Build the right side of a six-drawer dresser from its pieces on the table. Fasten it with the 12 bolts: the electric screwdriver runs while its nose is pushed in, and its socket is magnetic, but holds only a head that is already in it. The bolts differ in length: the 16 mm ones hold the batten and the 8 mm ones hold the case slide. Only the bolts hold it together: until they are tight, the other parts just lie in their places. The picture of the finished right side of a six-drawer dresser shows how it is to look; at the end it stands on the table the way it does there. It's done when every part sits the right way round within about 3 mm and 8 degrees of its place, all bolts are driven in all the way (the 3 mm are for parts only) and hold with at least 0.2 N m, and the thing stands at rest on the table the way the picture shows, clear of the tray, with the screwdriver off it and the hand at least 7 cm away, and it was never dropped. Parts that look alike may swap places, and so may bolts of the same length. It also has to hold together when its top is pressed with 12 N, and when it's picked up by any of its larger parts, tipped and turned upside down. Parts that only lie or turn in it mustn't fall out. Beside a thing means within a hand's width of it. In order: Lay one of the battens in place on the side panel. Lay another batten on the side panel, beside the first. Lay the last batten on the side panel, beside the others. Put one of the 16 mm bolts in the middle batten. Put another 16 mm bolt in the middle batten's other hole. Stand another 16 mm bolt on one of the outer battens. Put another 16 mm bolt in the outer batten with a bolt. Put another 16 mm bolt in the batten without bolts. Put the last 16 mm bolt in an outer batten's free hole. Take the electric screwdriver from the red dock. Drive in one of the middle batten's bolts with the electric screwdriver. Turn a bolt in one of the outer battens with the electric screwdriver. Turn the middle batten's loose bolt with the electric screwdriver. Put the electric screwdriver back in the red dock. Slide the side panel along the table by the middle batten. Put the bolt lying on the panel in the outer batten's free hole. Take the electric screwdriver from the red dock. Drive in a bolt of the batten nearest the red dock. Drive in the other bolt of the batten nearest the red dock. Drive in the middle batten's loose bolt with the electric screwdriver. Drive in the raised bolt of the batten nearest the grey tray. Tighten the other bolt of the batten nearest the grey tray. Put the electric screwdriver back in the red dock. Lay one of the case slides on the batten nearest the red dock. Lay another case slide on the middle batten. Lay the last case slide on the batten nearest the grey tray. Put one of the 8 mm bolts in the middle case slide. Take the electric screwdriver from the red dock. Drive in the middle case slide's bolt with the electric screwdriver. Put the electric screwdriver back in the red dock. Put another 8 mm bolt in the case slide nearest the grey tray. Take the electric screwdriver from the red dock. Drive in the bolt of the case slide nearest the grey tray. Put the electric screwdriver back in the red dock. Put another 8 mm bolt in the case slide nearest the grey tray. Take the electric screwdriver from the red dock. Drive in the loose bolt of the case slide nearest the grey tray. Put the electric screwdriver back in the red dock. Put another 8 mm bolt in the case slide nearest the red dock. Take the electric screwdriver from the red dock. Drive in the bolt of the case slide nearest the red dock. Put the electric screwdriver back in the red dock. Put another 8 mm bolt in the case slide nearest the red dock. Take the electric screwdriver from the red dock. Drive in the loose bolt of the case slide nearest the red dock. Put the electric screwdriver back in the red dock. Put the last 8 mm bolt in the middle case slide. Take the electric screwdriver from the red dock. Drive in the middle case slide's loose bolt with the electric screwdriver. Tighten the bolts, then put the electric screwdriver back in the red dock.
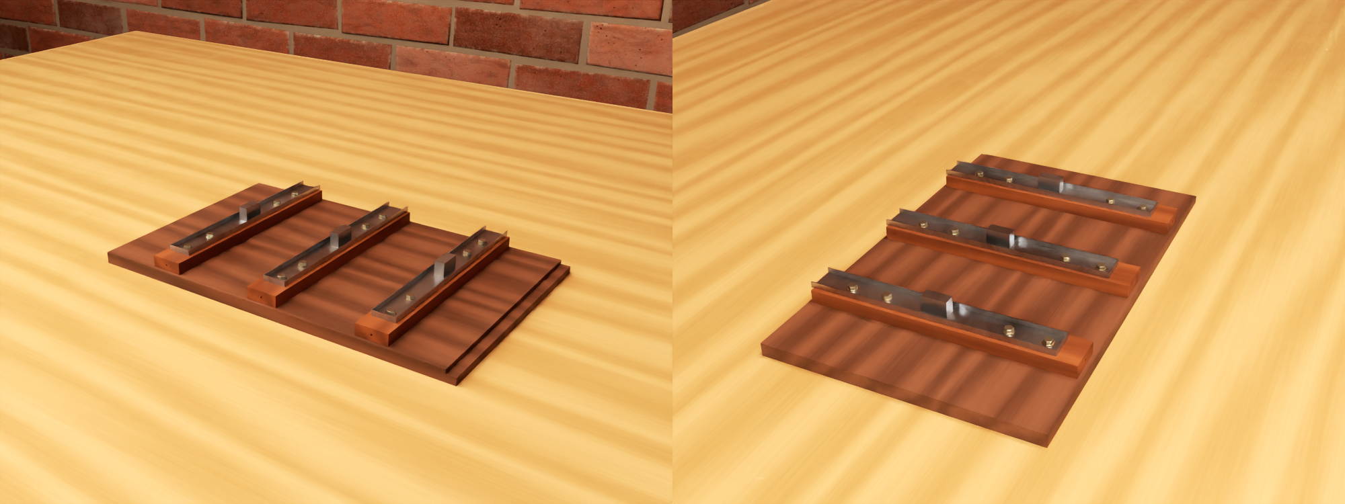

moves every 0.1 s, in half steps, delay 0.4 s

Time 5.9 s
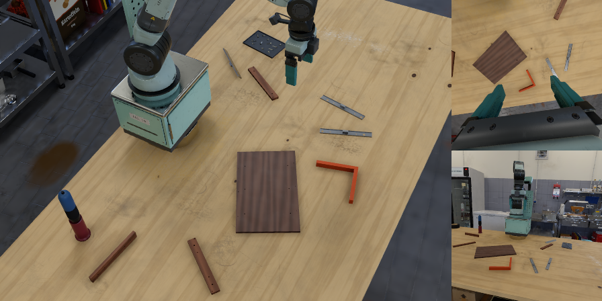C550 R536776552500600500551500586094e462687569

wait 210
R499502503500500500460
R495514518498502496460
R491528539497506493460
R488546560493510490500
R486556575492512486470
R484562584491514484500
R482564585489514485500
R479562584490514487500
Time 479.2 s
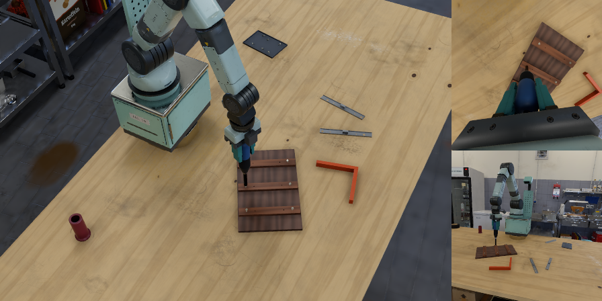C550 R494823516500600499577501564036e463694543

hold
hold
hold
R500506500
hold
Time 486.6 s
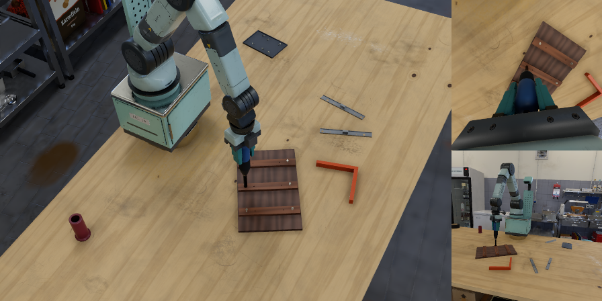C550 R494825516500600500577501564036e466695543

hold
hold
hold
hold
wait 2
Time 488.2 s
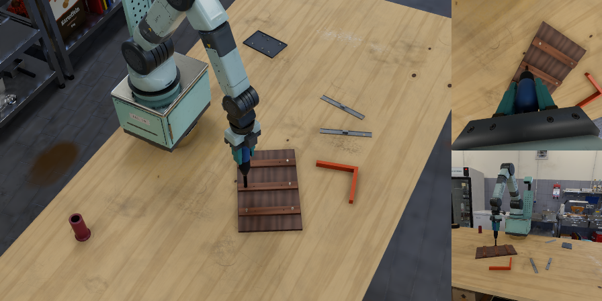C550 R494825516500600500577501564036e466695543

R513502529479500512500
R518506534475500513500
R518508534475500513500
R517510532477500513500
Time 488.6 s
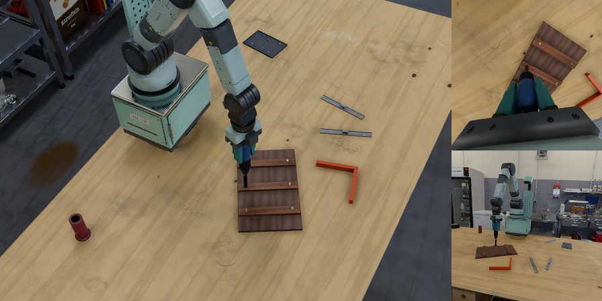C550 R495825517498600497577503564036e467695546

R516510530477500513500
R515510528481500511500
R511506519486500508500
R508496512494500505500
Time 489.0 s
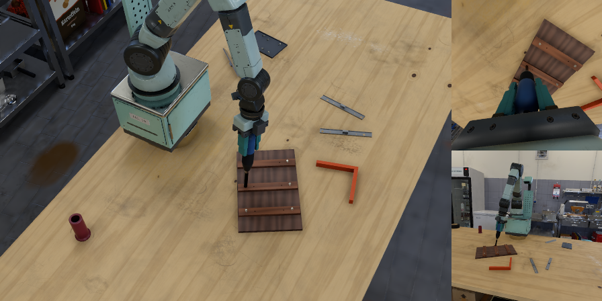C550 R498825523489597480576522562036e479696564

R502486505
R500476500502500499500
R497472497503500497500
R494468496508500494500
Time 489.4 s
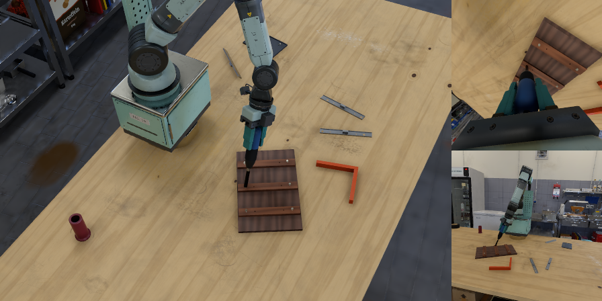C550 R501827528481592465573537557036e488702581

R488470503516500493500
R481474522530500484500
R477478537538500478500
R478482539538500478500
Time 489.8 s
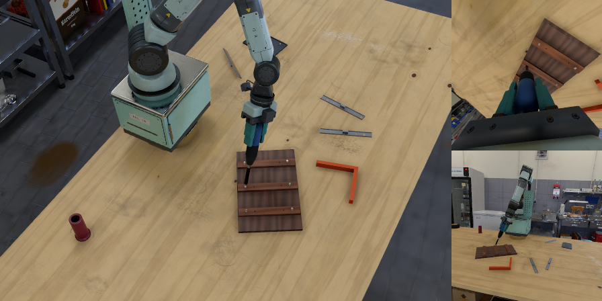C550 R501823528481592466573536558036e484699581

R482488532532500483500
R489500520519500489500
R494508511
hold
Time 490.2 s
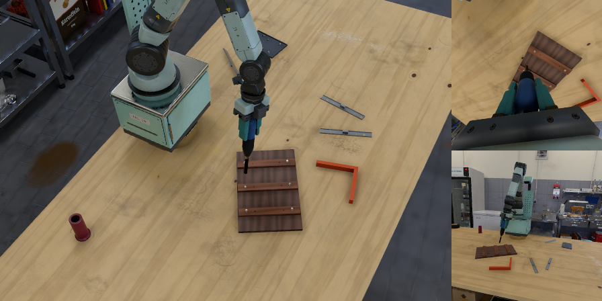C550 R498818532491598484576517563036e470691569

hold
hold
R500498500502500499500
hold
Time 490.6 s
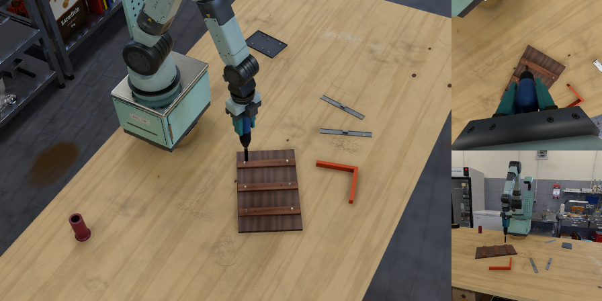C550 R495818537500600499577500564036e463688561

hold
hold
hold
hold
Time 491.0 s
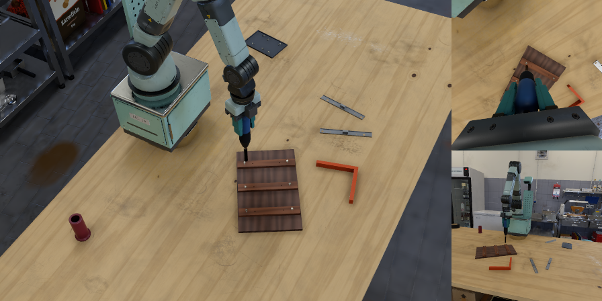C550 R495818537500600500577500564036e463688561

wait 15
R498502501
R494506505
R492510506
R492512506
hold
R498502501
